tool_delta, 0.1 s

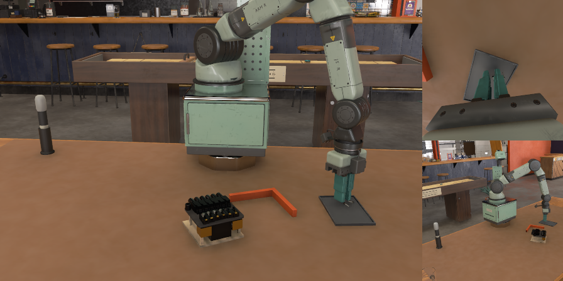R 339 476 964, 0 100 0, 85 0 52, 12. Camera 502, 0 32 95, 100 0 0

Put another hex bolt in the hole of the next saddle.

R501499508500500501500
